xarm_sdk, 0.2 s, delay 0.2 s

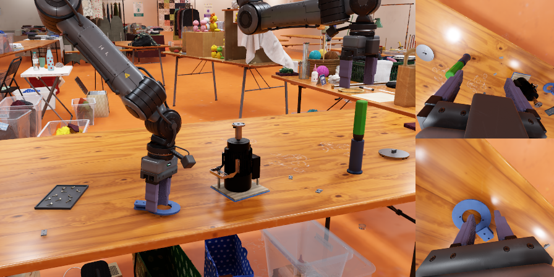R 326 -195 792, -1 -12 -99, 50 -86 9, 42. L 476 352 1065, 0 0 -100, 0 -100 0, 94. Base. Camera 1160 -602 1236, -79 53 -29, 56 83 -1
right.set_servo_cartesian([325.5, -195.1, 792.2, 174.6, 3.9, 29.8])
right.set_gripper_position(380)
left.set_servo_cartesian([476.1, 351.9, 1065.1, 179.9, 0.2, 0.1])
left.set_gripper_position(850)
base.move(0.0, 0.0, 0.0)

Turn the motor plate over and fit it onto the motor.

right.set_servo_cartesian([325.2, -196.7, 780.0, 174.2, 3.7, 30.3])
left.set_servo_cartesian([476.1, 351.8, 1065.1, 179.8, 0.2, 0.1])
base.move(0.1, -0.2, 0.0)
